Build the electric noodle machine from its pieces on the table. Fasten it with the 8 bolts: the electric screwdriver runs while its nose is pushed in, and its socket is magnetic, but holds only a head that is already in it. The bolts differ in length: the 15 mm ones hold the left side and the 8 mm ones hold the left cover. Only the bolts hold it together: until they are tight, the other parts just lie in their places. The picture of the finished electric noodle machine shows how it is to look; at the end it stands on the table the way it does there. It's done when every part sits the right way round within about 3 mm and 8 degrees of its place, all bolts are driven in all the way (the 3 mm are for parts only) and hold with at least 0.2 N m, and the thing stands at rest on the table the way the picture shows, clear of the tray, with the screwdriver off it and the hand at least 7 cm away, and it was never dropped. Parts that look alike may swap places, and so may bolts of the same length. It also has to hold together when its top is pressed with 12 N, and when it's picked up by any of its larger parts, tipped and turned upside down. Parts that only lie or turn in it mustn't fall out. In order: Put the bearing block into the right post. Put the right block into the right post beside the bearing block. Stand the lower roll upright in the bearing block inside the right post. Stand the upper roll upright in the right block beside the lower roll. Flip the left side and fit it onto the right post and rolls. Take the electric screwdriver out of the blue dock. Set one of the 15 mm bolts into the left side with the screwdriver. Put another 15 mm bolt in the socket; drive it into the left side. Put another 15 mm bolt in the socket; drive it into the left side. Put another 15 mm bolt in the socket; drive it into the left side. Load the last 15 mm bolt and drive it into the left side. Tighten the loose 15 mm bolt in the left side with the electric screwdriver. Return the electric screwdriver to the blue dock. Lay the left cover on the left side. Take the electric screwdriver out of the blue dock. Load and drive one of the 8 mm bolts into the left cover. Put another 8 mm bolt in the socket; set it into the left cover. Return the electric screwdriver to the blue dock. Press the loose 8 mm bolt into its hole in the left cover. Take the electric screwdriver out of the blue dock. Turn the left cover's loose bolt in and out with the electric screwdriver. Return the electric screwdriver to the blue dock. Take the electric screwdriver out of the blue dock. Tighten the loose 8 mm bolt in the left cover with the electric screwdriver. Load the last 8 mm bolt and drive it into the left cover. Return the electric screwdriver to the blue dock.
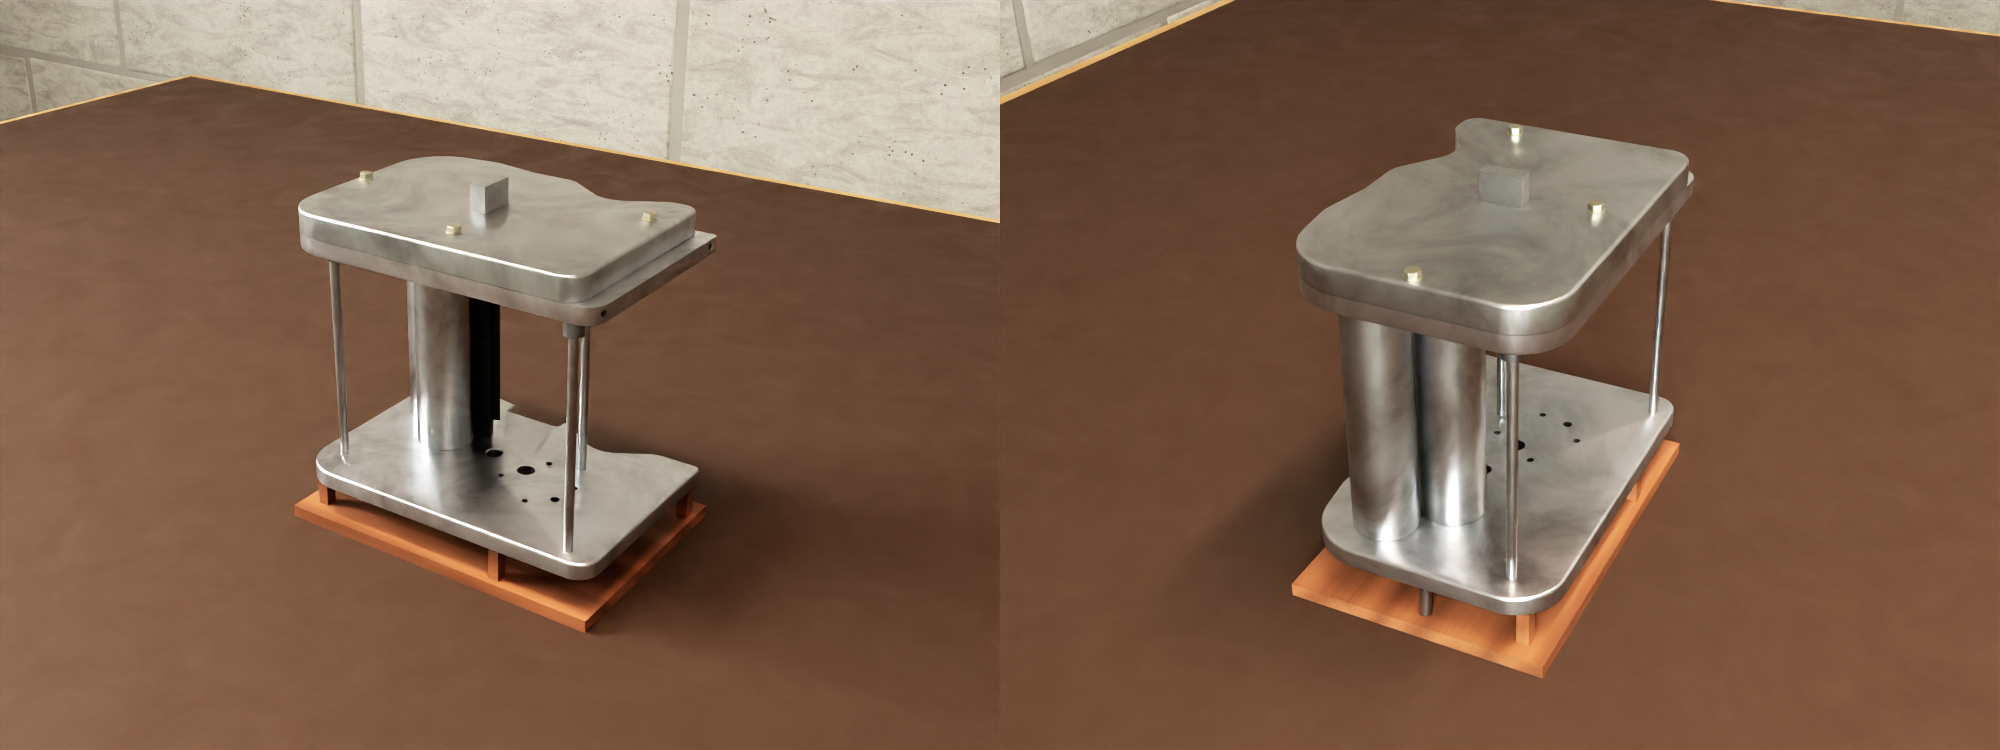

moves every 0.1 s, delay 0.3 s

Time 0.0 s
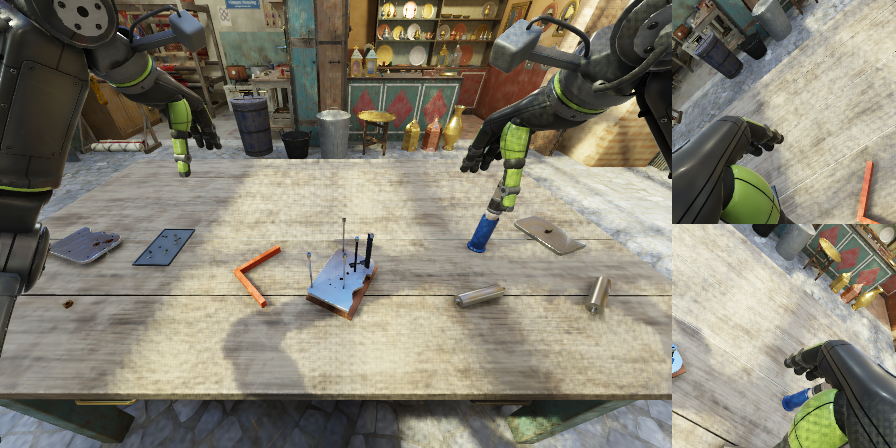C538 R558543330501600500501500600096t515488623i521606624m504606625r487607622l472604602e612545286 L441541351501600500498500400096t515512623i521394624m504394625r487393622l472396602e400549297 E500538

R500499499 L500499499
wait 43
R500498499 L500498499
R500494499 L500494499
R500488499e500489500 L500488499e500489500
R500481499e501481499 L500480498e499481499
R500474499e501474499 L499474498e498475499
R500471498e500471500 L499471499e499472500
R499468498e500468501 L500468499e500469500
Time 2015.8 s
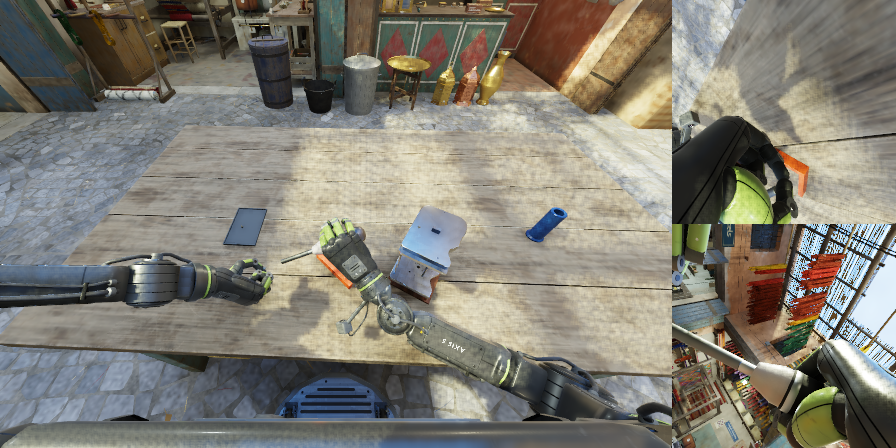C550 R493607332470519594443418499000t515540623i521548624m505546622r488547622l473546607e591619253 L457624317538538585445436553000t517461607i519448608m507455563r490456556l478458551e371547266 E500550

L505501504502505503500e504500508
L506502507501504502500
L507502510501502501500
L508503511501501501500e505507512
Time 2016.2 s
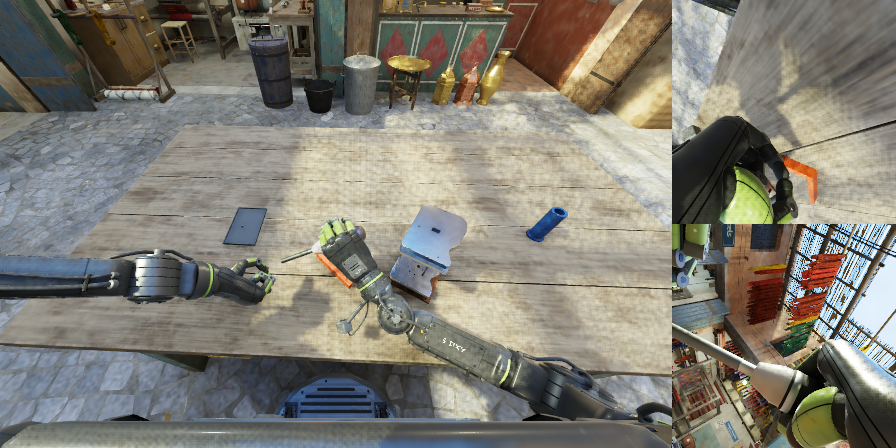C550 R493606332470519594444417499000t515540623i521548624m505546622r488547622l473546607e591619253 L460623317544536582455430556000t517461607i519448608m507455563r490456556l478458551e372545268 E500550

Re500499500 L507503510
L506503508
Rt505524490 L505502505e502507504
L504499502
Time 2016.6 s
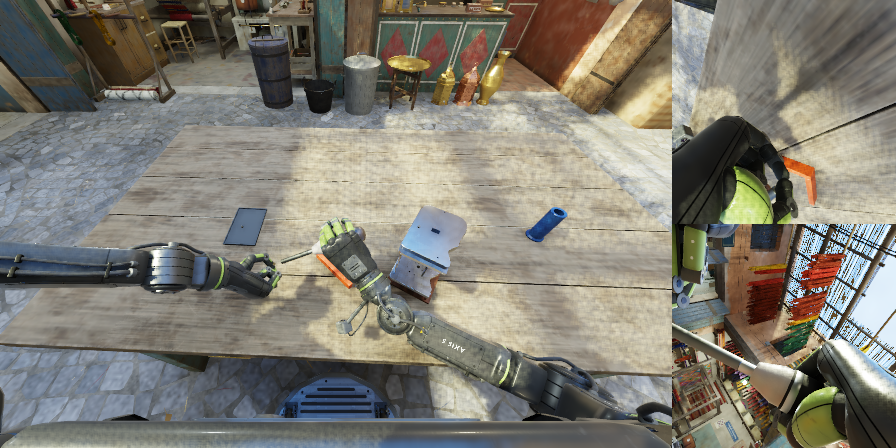C550 R493606332470518594444417499000t515540623i521548624m505546622r488547622l473546607e591619253 L463625322547536581458429556000t517461607i519448608m507455563r490456556l478458551e375547274 E500550

hold
L501499499
hold
hold
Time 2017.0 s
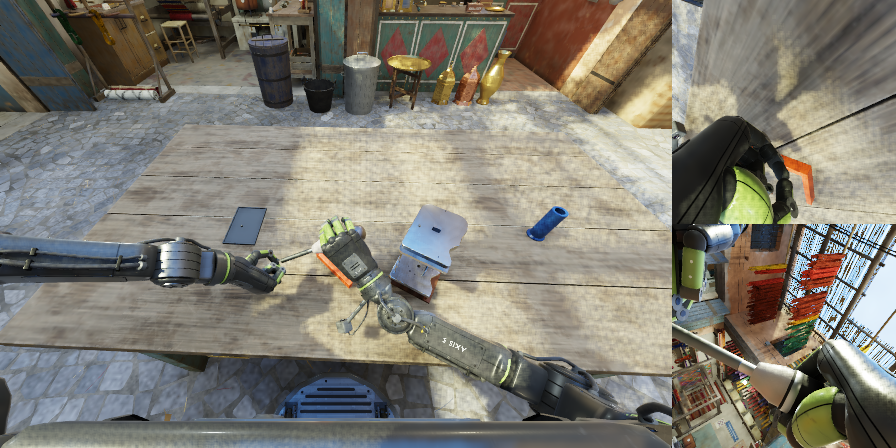C550 R493606332470519594444417499000t515540623i521548624m505546622r488547622l473546607e590619253 L464625323546536581458429556000t517461607i519448608m507455563r490456556l478458551e375548275 E500550

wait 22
Rl498499500
hold
hold
hold
hold
hold
hold
Rl499499500
hold
hold
Rt504524490
hold
hold
hold
Rl500498499
hold
hold
hold
Rl499499500
hold
hold
hold
hold
hold
hold
hold
hold
hold
hold
hold
hold
hold
hold
Ri498480489
hold
hold
Ri498481490
hold
hold
hold
hold
hold
hold
hold
hold
hold
hold
hold
hold
hold
Rt505524490
hold
hold
Ri498480489
hold
hold
hold
hold
hold
hold
hold
hold
hold
hold
hold
hold
hold
hold
hold
hold
hold
L502498498504504503500e498504498
L503498496508508507500
L503498496507507506500e498508497
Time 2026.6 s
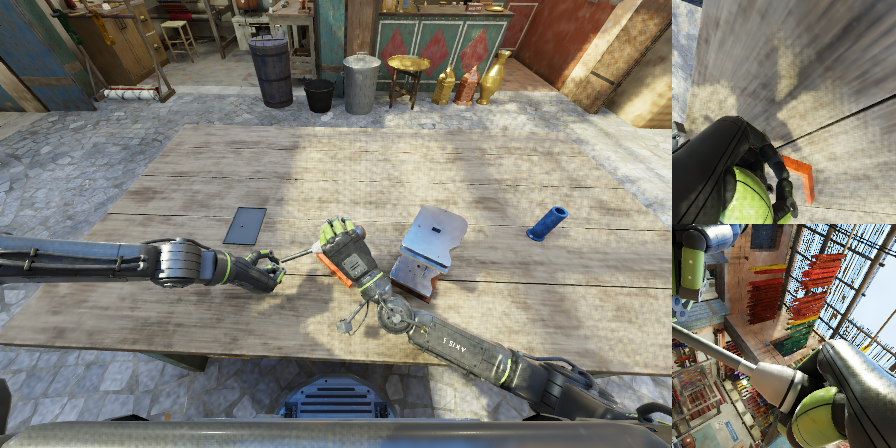C550 R493606332470519594444417499000t515540623i521548624m505546622r488547622l473546607e591619253 L464625323546536581458429556000t517461607i519448608m507455563r490456556l478458551e375548275 E500550

L503498497
hold
hold
hold
